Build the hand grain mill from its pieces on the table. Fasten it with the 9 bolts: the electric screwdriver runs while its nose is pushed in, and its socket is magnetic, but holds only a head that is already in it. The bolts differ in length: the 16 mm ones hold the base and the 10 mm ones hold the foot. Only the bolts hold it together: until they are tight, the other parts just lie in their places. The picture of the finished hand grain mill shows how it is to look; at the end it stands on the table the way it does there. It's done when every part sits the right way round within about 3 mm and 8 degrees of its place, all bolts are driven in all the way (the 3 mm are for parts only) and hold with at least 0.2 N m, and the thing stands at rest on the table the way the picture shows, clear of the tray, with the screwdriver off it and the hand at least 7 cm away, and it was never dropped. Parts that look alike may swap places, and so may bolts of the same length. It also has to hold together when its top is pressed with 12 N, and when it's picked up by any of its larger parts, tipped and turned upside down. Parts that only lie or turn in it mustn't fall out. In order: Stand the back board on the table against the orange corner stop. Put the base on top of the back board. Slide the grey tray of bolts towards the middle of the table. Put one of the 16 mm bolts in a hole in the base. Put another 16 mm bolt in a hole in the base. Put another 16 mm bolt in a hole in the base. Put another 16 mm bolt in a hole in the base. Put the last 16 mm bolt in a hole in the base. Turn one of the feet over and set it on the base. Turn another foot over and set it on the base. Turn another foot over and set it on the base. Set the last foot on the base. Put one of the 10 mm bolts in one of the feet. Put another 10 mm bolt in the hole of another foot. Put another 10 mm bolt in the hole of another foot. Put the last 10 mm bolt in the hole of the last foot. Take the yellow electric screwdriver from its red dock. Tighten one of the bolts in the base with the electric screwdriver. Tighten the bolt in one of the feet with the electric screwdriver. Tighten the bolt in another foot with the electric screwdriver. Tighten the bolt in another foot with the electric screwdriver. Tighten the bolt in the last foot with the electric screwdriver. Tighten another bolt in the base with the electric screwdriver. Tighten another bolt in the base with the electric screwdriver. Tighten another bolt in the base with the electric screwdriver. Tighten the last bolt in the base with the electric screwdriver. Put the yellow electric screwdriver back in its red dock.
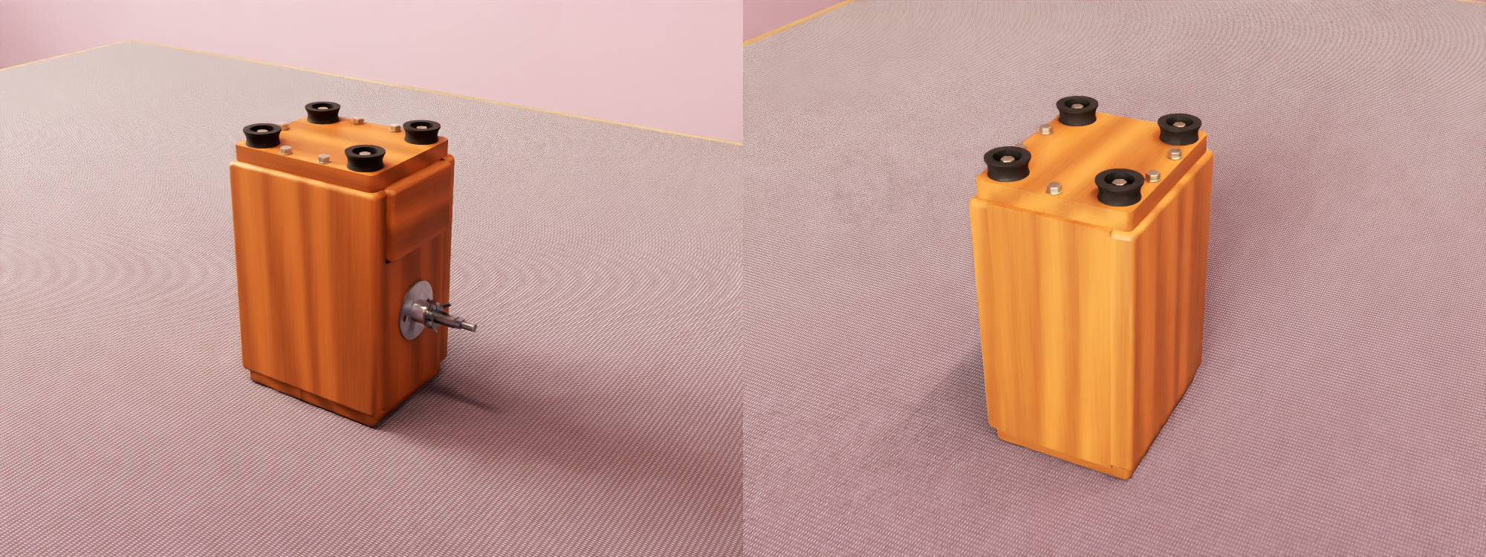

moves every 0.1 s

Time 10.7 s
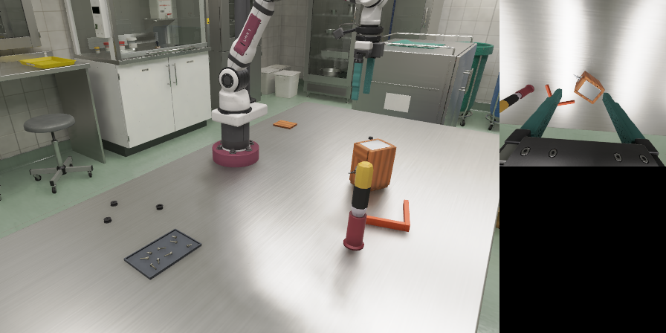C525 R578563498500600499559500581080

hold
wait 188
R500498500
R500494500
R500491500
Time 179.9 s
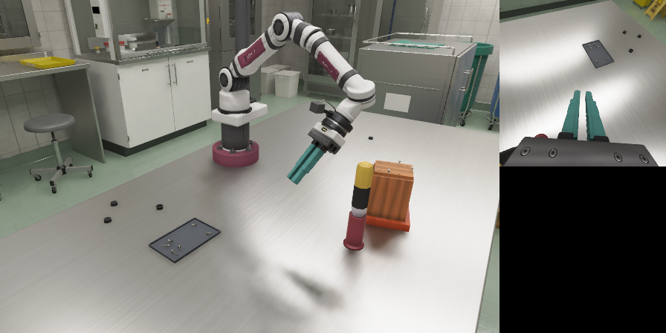C525 R521598436439577479467500594009

R452515489504521486500
R452516489503520486500
R452517488502520485500
R453518486500520485500
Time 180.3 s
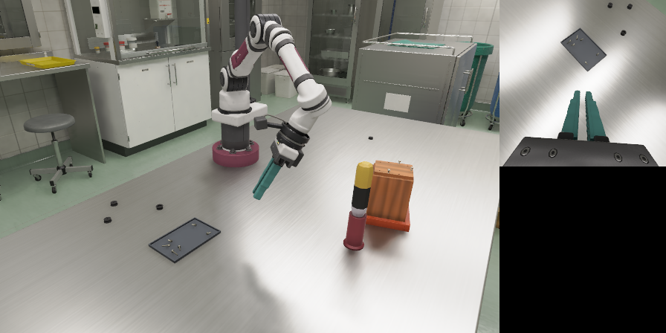C525 R500605431455589499497500600009

R454518485499520486500
R455518484498520486500
R456518484497520485500
R456518485495520485500
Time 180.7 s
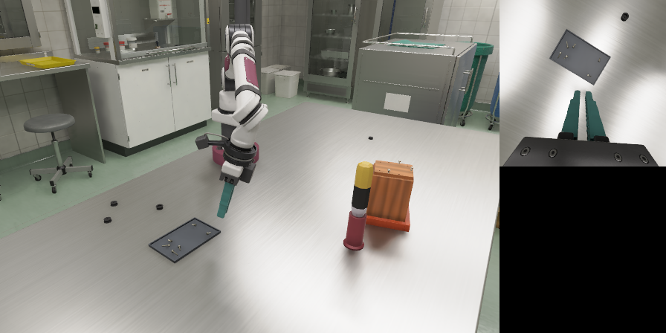C525 R481614425478597507528499596009

R456517485494520486500
R455517484493520487500
R457517484493519488500
R462515487493516490500
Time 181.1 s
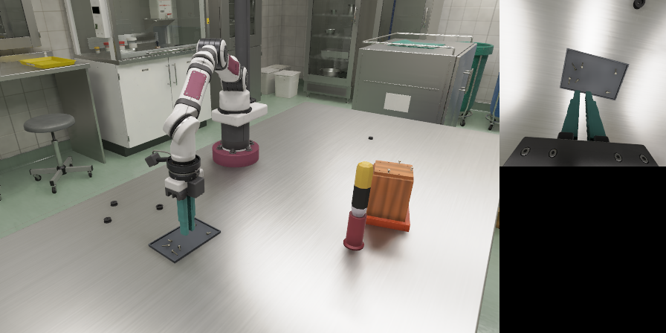C525 R462621418499600502555499584009

R469513490493513492500
R479512493495509495500
R488512496497505498500
R495511498
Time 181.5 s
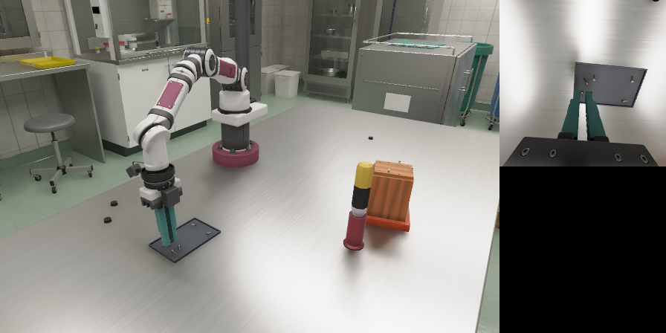C525 R454626416506600496564500577009

R499510499
R501507499
R501505500
hold
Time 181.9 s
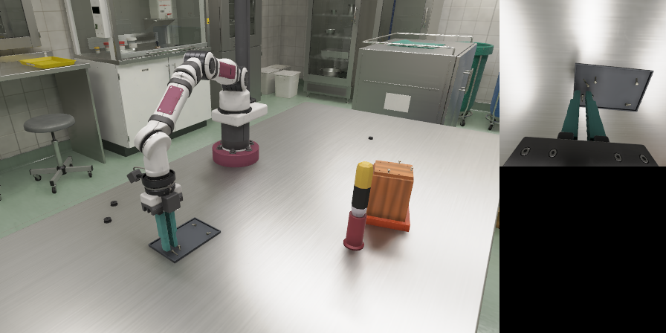C525 R454629416505600495564500577009

hold
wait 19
R500501499
R500502499
R501503499
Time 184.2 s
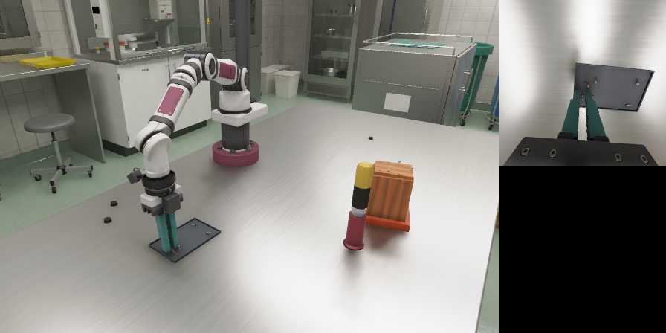C525 R454630416505600495564500577009

R501503499
R500503500
R500503500
R500502500
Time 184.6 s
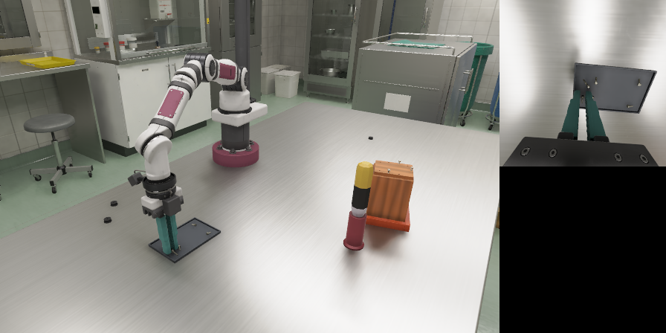C525 R454631416505600495564500577009

R500502500
R500501500
R500500500500500500490
hold
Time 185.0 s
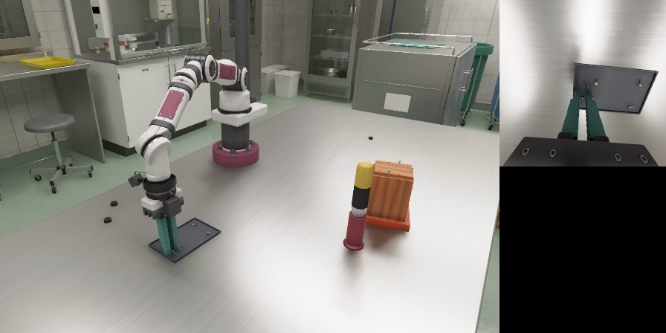C525 R454632416505600495564500577009

hold
hold
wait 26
R500499500
R500496500
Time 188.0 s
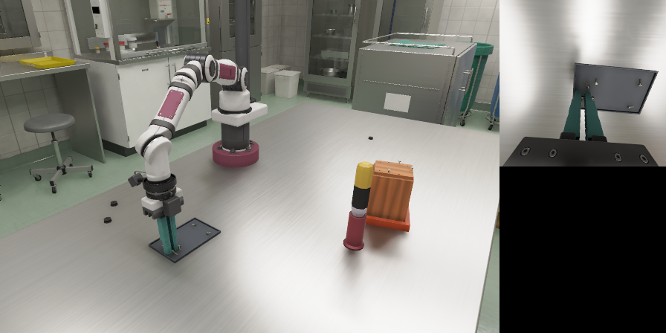C525 R454631416505600495564500577006

R500493500
R501491501500501500500
R505491503501503501500
R513492506503506503500
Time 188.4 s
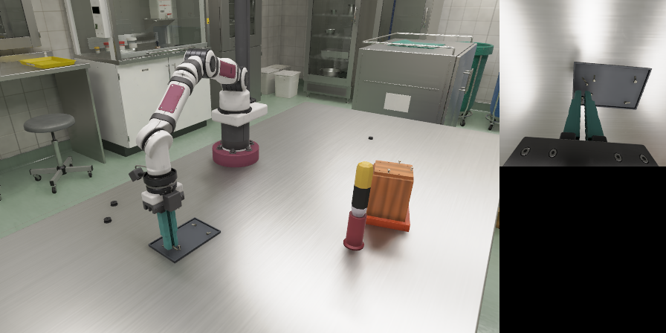C525 R455628416504600495566501576006

R522490510506510505500
R531487516508514507500
R538484521510517508500
R543481524512520508500
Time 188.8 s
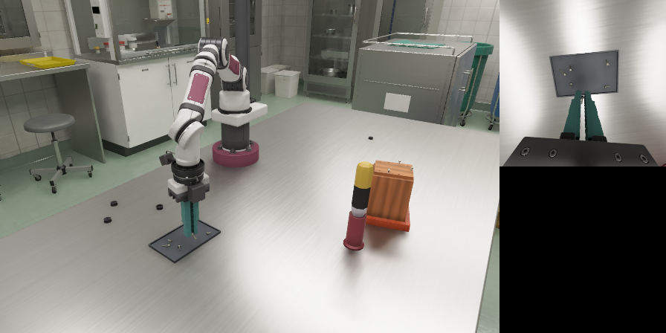C525 R468622422494600505579501561006

R545480526514522507500
R545480528515522506500
R546480528515522505500
R546480528516522504500
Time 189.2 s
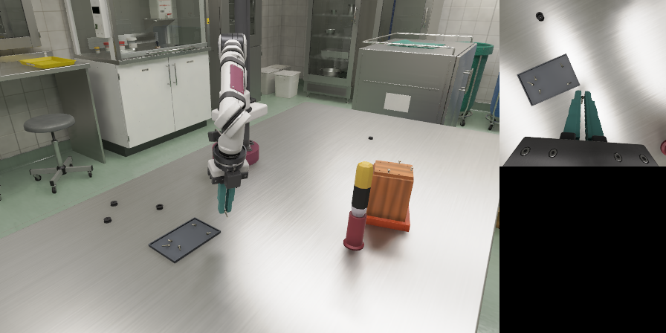C525 R487613433490596527594501533006

R548480527517523503500
R550481526517523502500
R552481525517523500500
R553481523517524499500
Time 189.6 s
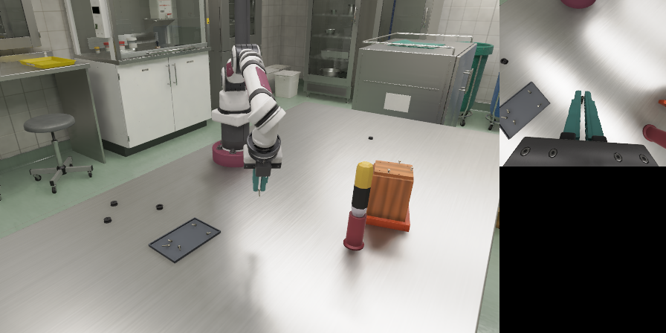C525 R509605444499586550600501500006

R553481521517524497500
R553481520517524495500
R554480520517524494500
R554480518517525493500
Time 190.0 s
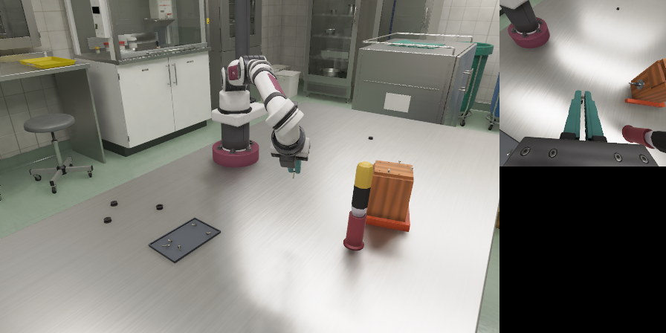C525 R532596453523572566594501466006

R555480516516525491500
R556480512515526489500
R558482509514527488500
R558485506513527488500
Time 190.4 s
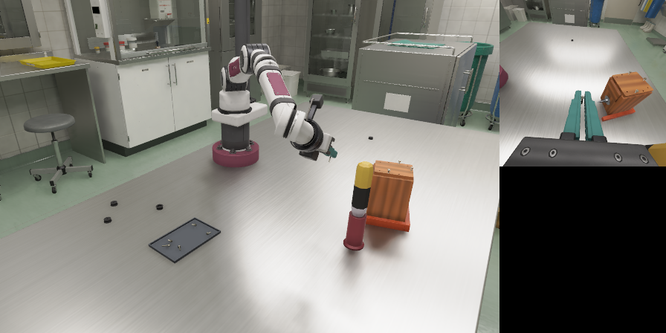C525 R556588458556551565576500435006

R558488503512526487500
R557491500510524486500
R553495499508522487500
R545497498506519490500
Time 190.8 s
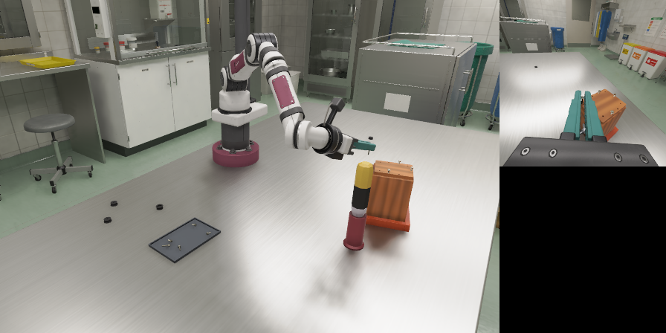C525 R581584459583529548550501413006

R534500498504515492500
R522504500502510495500
R512507500501506497500
R505509500
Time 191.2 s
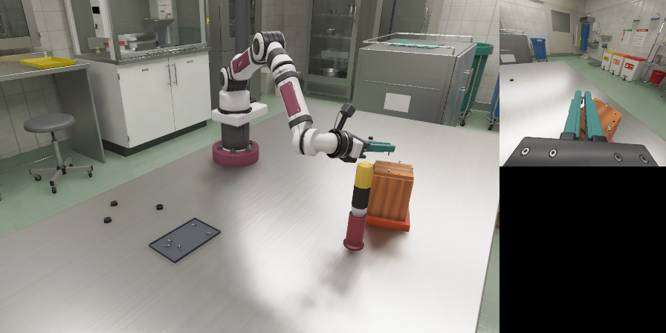C525 R591586459591520535536501407006

R501509500
R500507500
R500504499
R500502499
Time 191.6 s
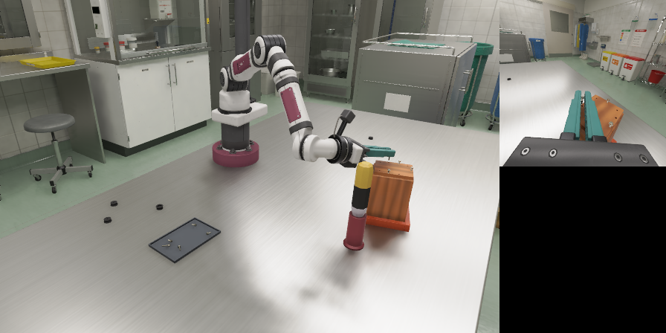C525 R591589459592520535536501407006

hold
hold
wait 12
R500502500499500499500
R500503500499500498500
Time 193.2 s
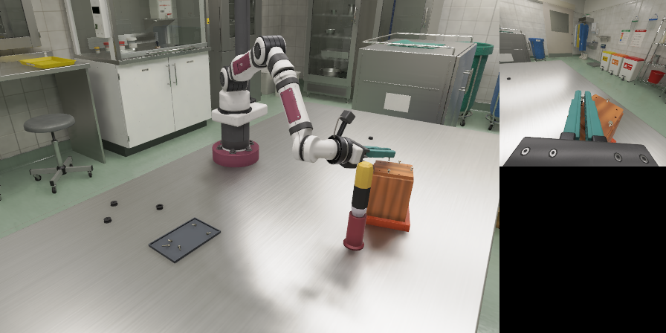C525 R591589459592520535535500407006

R500504500
R500504500
R500504500
R500504500
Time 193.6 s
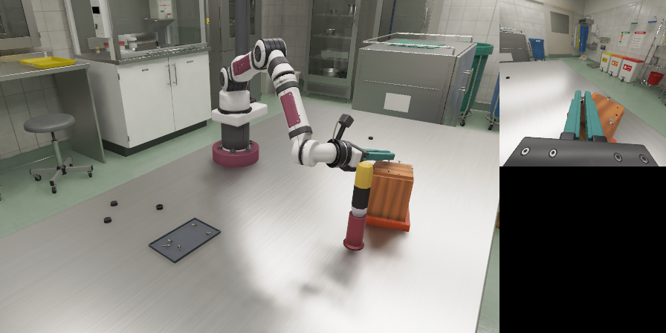C525 R591591459592519535535499407006

R500503500
R500503500
R500503500
R500502500
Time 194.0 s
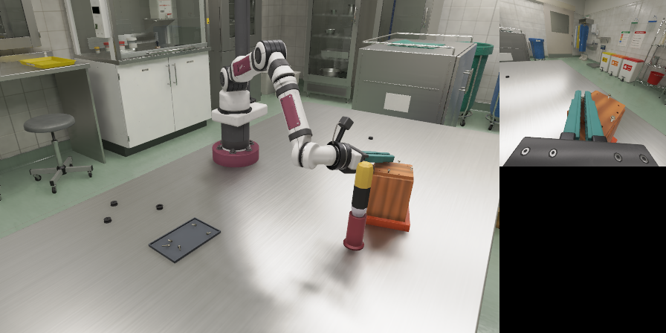C525 R591592459592519535535499407006

hold
R500500500500500500514
R500500500500500500505
hold
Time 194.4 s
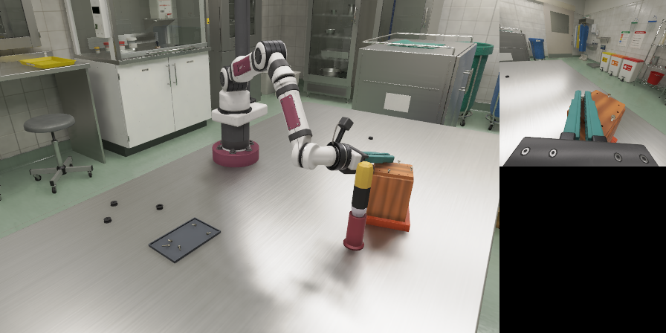C525 R591592459592519535535499407008

hold
hold
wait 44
R498497500
R497494499
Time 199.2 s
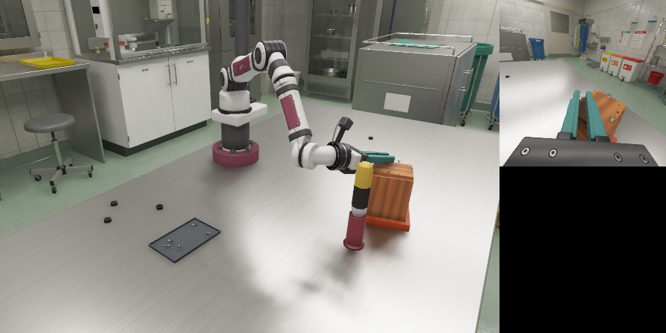C525 R591592459592519535535499407011

R495491498
R493490498
R489491497499501502500
R483493495498502504500
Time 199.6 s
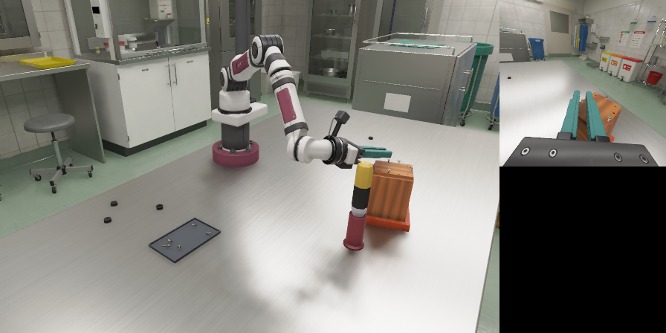C525 R588588458592520534535499406011

R474496493498505507500
R464498492497507510503
R456499490496509512500
R451500488497510515495
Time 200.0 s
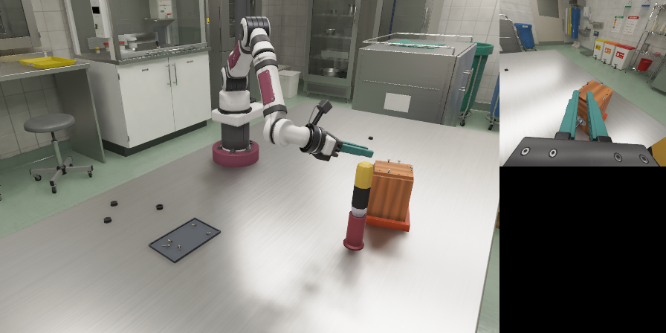C525 R573587454592533523524499403014

R448504487497511517500
R446509488497511517500
R446513488498511517500
R446514486499511517500
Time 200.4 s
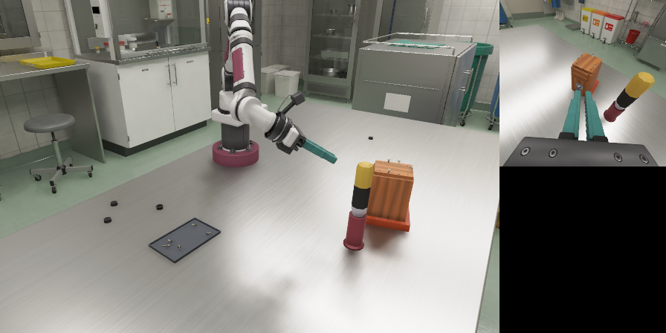C525 R549590449583555506507499400008

R446515486500511518500
R447517488501511518500
R448518488501511517500
R447519486502511517500
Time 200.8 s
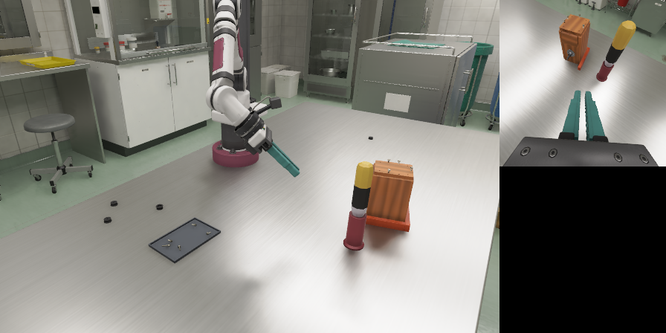C525 R526597443568573493491499400008

R446519486503512518500
R446518487503512518500
R446517487503512517500
R446518486504512517500
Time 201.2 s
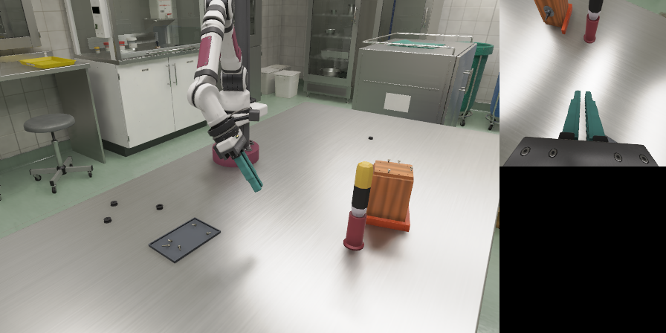C525 R506604438549586488476500403008

R446518485505511517500
R446518486506512517500
R447519486507512517500
R447520486507512517500
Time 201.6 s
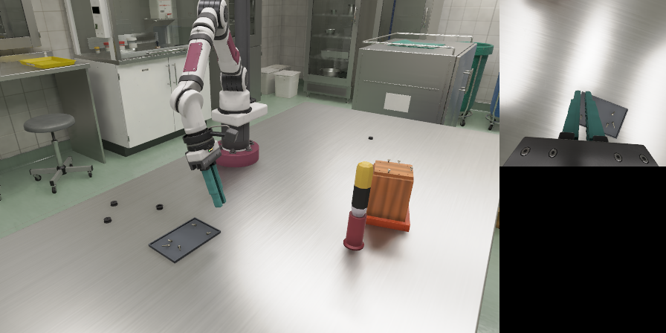C525 R479613432523597490458501409008

R447520487507512516500
R448520487507511515500
R453517488507510513500
R461514491506508511500
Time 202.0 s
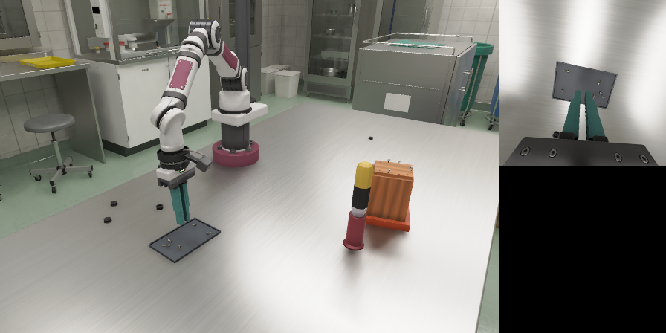C525 R458621427503600500444501417008

R473512494504506508500
R484512496502504506500
R492512498
R497511499
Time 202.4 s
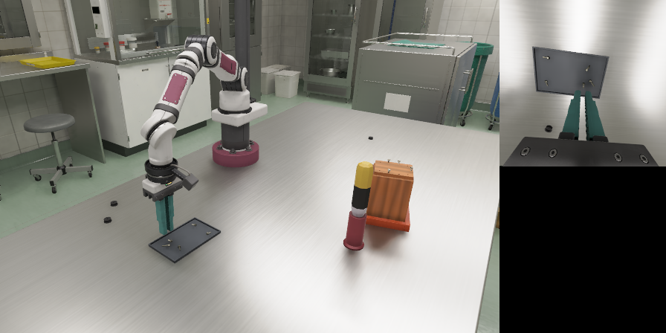C525 R449626425495600504438500421008

R499510500
R500508500
hold
hold
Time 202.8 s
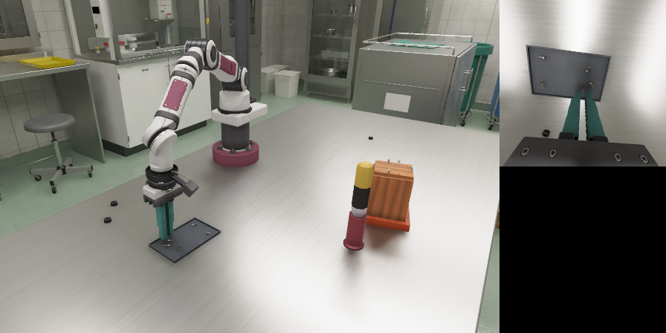C525 R449629425494600504438500421008

R500500500501500500500
hold
R500501500500500500500
hold
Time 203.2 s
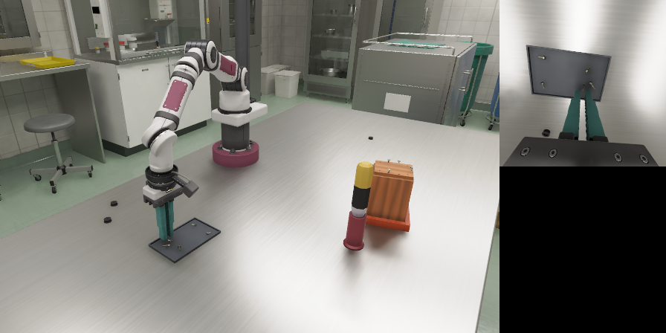C525 R449629425494600505439500421008

hold
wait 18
R501501500500502500500
R502502500
R501502500500502500500
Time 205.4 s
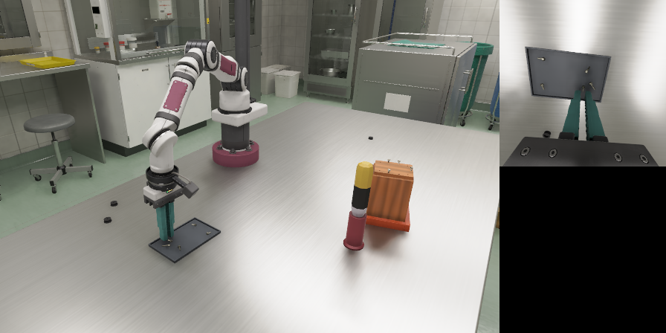C525 R449630425494600505437500422008

R501502500500502500500
R500503500
R500503500
R500503500
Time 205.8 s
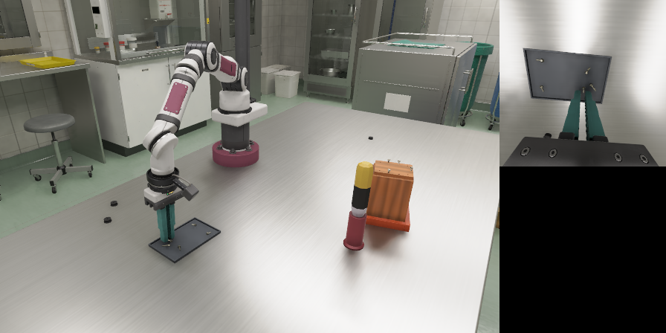C525 R450631425495600505436500423008

hold
hold
R500500500500500500492
hold
